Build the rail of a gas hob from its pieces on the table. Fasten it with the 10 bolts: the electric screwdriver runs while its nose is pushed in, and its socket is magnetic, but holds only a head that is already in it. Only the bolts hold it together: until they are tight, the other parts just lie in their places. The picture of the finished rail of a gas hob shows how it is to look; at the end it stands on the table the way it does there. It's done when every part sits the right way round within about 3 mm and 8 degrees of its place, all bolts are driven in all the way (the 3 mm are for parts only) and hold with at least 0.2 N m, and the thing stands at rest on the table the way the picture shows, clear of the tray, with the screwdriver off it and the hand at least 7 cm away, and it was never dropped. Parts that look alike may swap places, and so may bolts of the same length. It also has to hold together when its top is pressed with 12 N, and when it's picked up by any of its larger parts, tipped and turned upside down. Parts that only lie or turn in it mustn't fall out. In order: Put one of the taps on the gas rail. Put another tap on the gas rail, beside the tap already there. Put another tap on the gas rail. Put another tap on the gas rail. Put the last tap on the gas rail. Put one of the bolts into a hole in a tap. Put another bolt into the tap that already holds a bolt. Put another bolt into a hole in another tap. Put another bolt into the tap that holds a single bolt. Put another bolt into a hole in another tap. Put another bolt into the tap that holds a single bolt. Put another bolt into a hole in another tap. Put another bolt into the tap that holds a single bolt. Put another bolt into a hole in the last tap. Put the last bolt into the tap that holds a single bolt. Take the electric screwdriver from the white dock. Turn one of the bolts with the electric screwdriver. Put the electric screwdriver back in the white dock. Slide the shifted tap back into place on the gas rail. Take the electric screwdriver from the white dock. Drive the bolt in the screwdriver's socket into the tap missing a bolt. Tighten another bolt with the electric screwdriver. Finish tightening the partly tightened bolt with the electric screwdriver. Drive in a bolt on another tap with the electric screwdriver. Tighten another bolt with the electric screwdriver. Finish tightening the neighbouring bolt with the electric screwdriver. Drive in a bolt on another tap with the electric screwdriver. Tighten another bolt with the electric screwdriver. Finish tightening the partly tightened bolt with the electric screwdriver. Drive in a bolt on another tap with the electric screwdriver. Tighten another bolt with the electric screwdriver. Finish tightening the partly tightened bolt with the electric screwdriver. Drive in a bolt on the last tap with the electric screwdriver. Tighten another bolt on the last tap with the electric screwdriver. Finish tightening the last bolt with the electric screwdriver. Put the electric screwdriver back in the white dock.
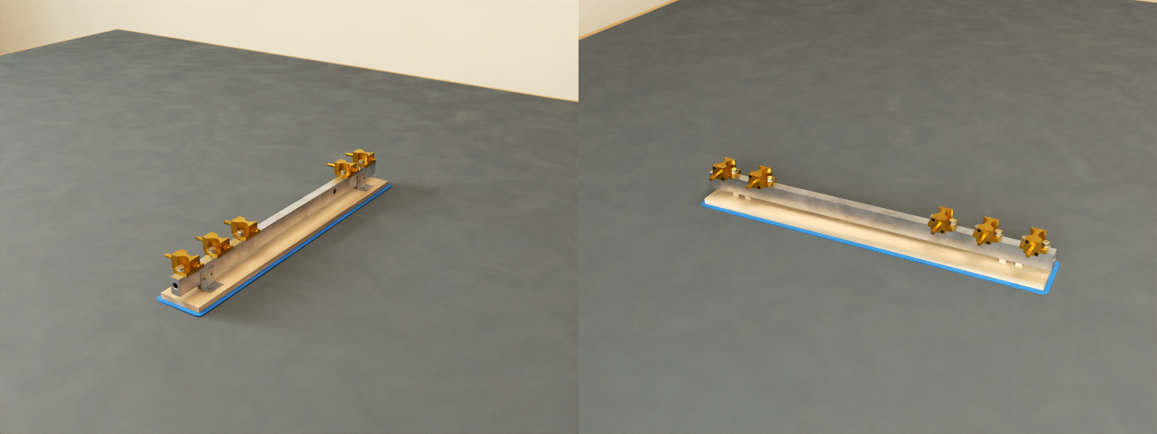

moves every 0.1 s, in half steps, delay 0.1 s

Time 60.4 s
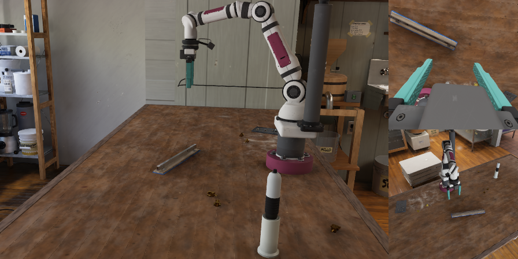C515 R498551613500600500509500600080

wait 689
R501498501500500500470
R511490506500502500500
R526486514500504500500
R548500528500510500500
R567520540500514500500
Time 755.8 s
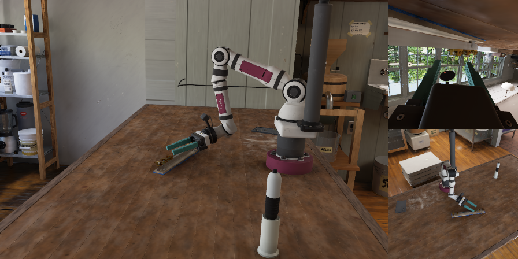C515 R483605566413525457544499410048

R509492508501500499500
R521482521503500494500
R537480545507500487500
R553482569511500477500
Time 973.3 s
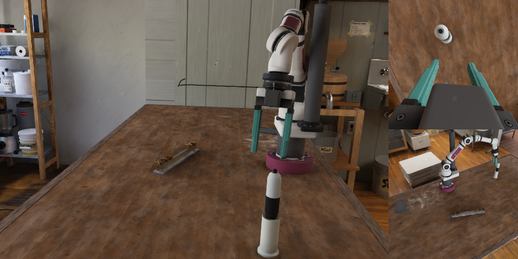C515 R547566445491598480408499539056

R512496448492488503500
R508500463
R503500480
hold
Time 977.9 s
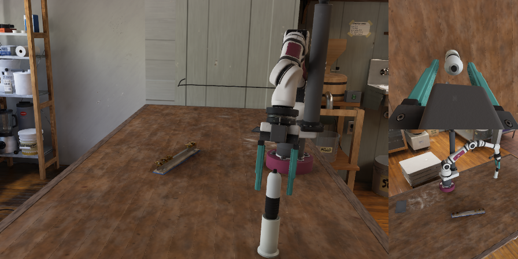C515 R547584430491597475405499531056

R496536490
R496524493
R499514496
hold
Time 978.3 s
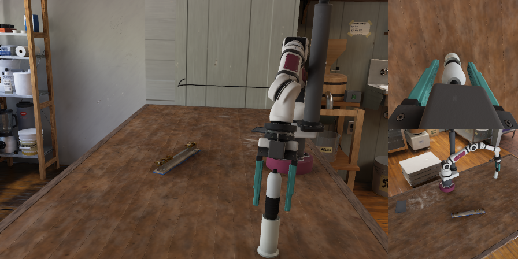C515 R546591428491596475405499531056

R500502500
hold
hold
R500500500499500499460
R500500500499500499460
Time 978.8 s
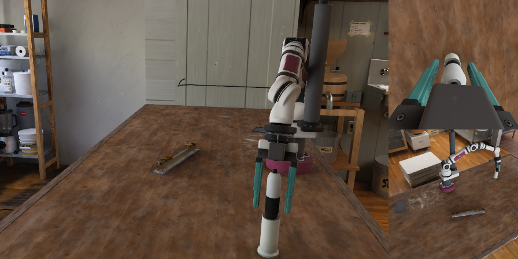C515 R546591428491596475405499531056

R500500500500500500460
R500500500501500501460
R500500500500500500470
hold
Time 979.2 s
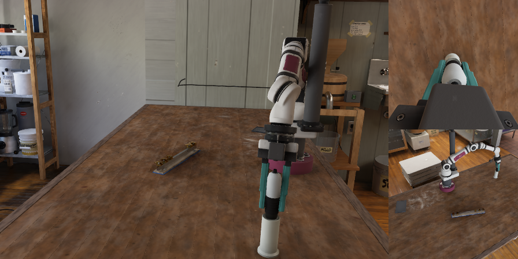C515 R546591428491596475405499531030

hold
hold
hold
hold
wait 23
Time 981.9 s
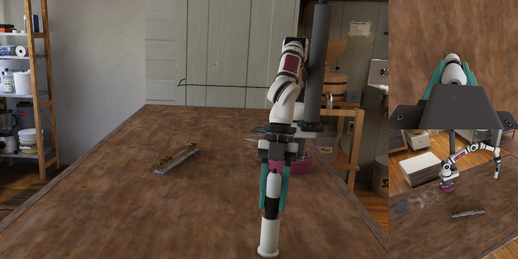C515 R546591428491596474405500531030

hold
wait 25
R499488501
R499476501
R500462500
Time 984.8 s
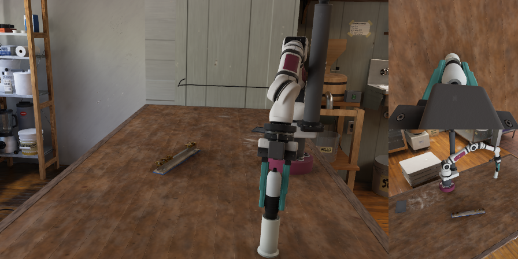C515 R546590428491596475405500531030

R501452499
R500444500
R499440499
R499434499
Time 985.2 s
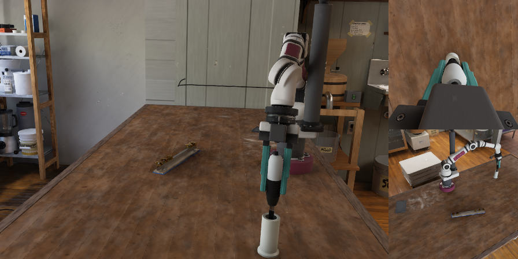C515 R546580428491596474405500531030

R500432503
R492446534500504500500
R481464568500510500500
R473480594503518500500
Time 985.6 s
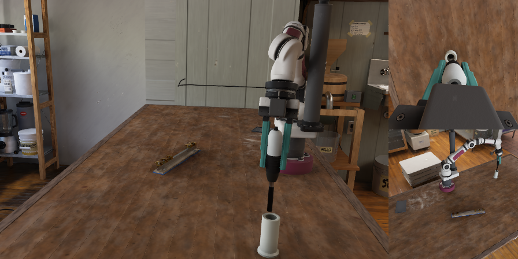C515 R545568432491596474406500533030

R470490605503522500500
R469496609503526500500
R473498611503528500500
R473498611504528499500
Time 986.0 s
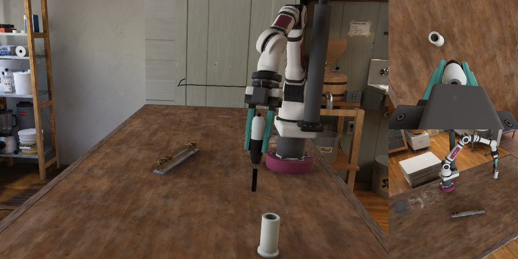C515 R539566454487596475412500548030

R470500608504528499500
R469502606503528500500
R469504606503528500500
R470504608503528500500
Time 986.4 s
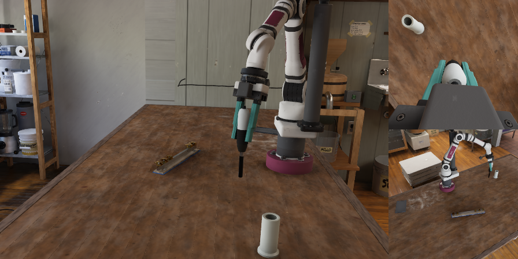C515 R533566476482596479424500564030

R472504609503528500500
R473504611503530500500
R473506611503530500500
R473506613503528500500
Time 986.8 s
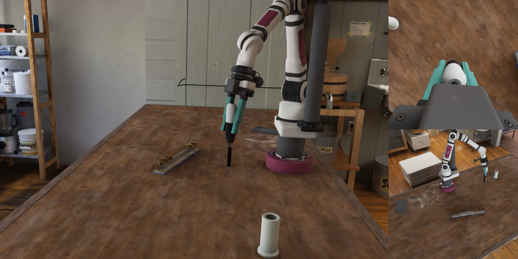C515 R527567499479596483438500579030

R472506615503530500500
R470506611503530500500
R470506611503530500500
R472504612503528500500
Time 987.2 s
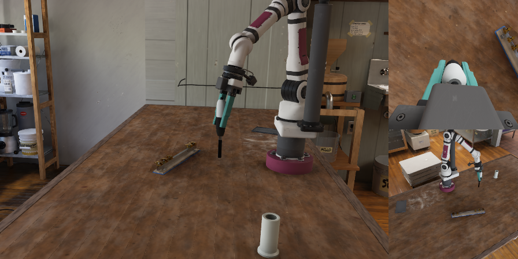C515 R522568522476596487455501589030

R472504615504528499500
R472504612504530499500
R472506609503530500500
R470506608504528501500
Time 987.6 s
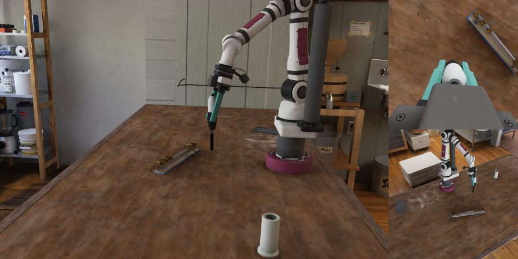C515 R516569545475597492474501597030

R472508609504528501500
R473510611503528500500
R474508612503528500500
R473506611504528501500
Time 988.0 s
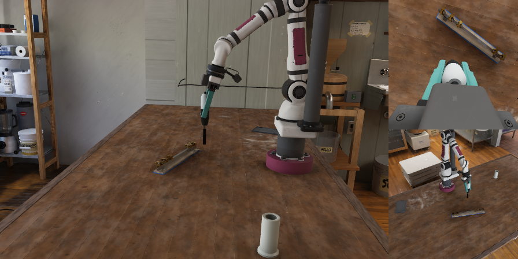C515 R510571568475597497494502600030

R472504612504528501500
R473506611503526500500
R476508608503524500500
R476512602503522500500
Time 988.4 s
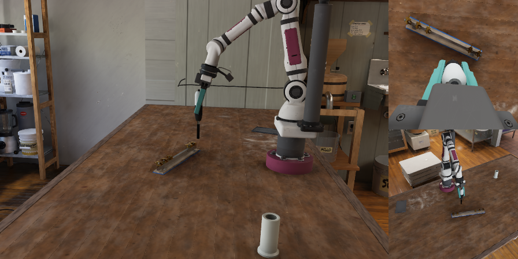C515 R505572590475597502512501599030

R476514591503518500500
R480514575503514500500
R482512561503510500500
R488512544
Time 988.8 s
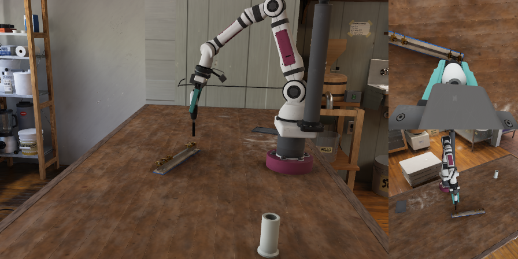C515 R501575608475597505524501597030

R493512527
R497510514
hold
hold
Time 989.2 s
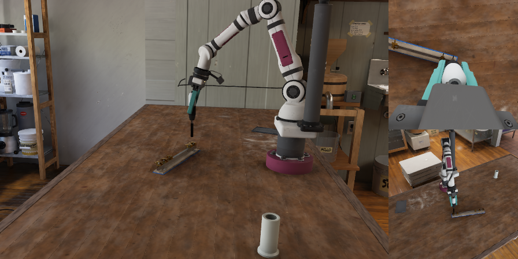C515 R499578613475597506525500597030

hold
hold
hold
hold
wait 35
